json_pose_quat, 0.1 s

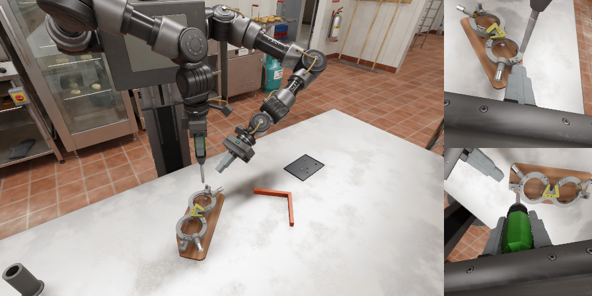R 460 28 225, 0 -1 -100, 96 -29 0, 33. L 448 95 107, 23 -82 -53, -96 -26 -1, 0. Base. Camera 1018 -119 642, -75 29 -59, 38 93 -2
{"right": {"position": [0.460, 0.028, 0.225], "rotation": [0.002, 0.804, 0.595, -0.001], "gripper": 0.033}, "left": {"position": [0.448, 0.095, 0.107], "rotation": [0.292, 0.693, -0.532, 0.389], "gripper": 0.000}, "base": [0.000, 0.000, 0.000]}

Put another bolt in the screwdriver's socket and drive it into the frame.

{"right": {"position": [0.464, 0.026, 0.217], "rotation": [0.002, 0.819, 0.574, -0.001], "gripper": 0.001}, "left": {"position": [0.487, 0.078, 0.102], "rotation": [0.281, 0.694, -0.557, 0.358]}}
